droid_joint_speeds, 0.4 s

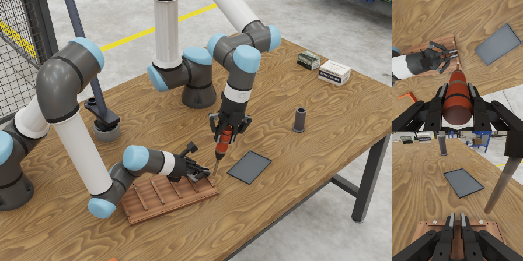R joints 29 41 124 211 54 150, 444 108 44, 22 80 -56, 96 -27 0, 10. L joints 11 5 103 105 78 -19, 514 143 223, -10 -20 -98, 49 84 -22, 37. Camera 1312 -627 1140, -60 49 -63, 65 76 -2

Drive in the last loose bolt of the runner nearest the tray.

[0.00, 0.00, 0.00, 0.00, 0.00, 0.00, 0.88, 0.01, 0.01, 0.07, 0.08, 0.00, 0.01, 1.00]
